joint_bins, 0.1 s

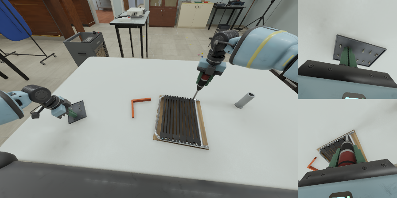R joints 128 28 -106 59 -75 85 49, 647 -252 170, -3 1 -100, -34 -94 0, 37. L joints 90 77 -80 95 88 -65 -35, 469 477 17, 11 -14 -98, 78 63 0, 2. Torso joints 390. Base. Head 5 50. Camera 197 7 529, 65 5 -76, 8 -100 0

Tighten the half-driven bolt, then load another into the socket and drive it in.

128 128 128 128 128 128 128 58 128 128 128 128 128 128 128 0 128 128 128 128 128 128
